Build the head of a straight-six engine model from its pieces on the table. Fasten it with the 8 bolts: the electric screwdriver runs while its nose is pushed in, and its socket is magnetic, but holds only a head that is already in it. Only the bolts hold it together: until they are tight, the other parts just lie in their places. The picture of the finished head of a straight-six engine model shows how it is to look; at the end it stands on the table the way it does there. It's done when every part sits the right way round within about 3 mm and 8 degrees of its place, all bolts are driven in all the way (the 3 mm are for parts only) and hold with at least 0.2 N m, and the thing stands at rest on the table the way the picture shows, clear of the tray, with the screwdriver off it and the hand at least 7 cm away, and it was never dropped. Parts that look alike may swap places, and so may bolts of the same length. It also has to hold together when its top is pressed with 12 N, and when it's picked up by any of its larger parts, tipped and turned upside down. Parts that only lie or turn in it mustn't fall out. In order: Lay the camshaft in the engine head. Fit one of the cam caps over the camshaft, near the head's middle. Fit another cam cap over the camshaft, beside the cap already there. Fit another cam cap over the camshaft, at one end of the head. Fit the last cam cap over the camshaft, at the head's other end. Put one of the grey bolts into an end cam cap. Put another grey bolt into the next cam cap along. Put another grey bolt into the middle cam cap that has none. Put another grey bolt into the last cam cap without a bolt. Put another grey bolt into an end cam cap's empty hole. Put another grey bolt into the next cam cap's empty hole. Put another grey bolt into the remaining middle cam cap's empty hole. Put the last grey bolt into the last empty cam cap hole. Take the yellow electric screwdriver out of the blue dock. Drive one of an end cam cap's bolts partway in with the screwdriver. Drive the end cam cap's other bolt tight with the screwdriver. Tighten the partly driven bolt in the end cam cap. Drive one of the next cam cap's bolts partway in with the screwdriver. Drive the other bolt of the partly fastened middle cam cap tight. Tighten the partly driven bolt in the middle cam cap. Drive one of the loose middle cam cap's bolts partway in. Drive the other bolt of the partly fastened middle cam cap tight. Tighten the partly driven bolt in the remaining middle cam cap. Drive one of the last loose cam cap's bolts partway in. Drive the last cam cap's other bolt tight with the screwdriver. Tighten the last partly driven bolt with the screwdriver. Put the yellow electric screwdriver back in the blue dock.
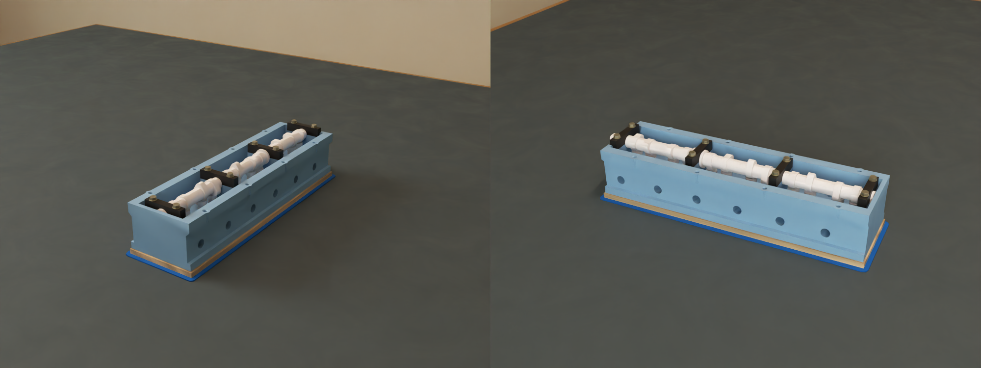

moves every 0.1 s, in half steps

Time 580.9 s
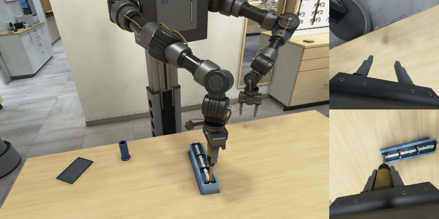C531 R534645394499600500490500599035e497550437 L602664492500600500592500461060e642558521

R500508500
R500504500
R500504500
R497502501
hold
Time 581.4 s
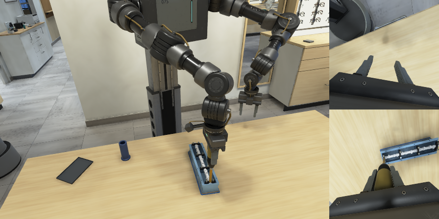C531 R534646394499600500490500599035e498552438 L602664492500600500592500461060e642558521

R500500500
R500502500
hold
R500498500
hold
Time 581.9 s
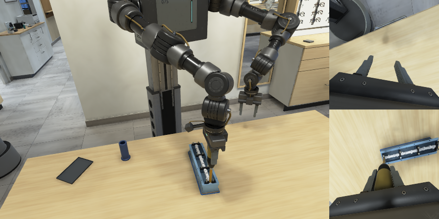C531 R534646394499600500490500599035e498552438 L602664493500600500592500461060e642558521

hold
hold
hold
hold
hold
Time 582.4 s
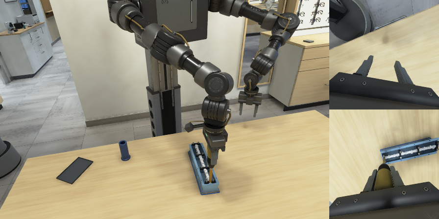C531 R534646394499600500490500599035e498552438 L602664493500600500592500461060e642558521

hold
hold
hold
hold
hold
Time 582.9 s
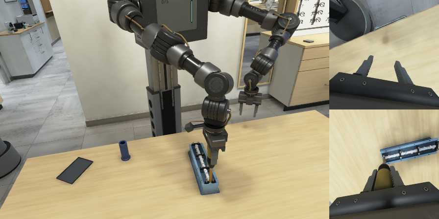C531 R534646394499600500490500599035e498552438 L602664492500600500592500461060e642558521

hold
hold
hold
hold
hold
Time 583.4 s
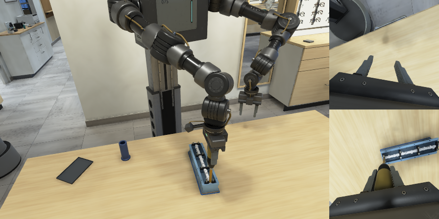C531 R534646394499600500490500599035e498552438 L602664492500600500592500461060e642558521

hold
hold
R499496502
R499494502
R498490499
